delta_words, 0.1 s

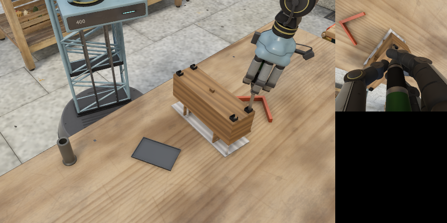R 267 605 733, -18 98 3, -32 -3 -95, 22, tips 0 -16 175, 30 -2 174, 0 30 178, -30 -4 176. Base. Camera 1638, 0 71 71, 100 0 0

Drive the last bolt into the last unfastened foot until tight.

R left 1 down 4 tipaway 0 close 15t500513495i500500500m500479493r500500500 B500500500
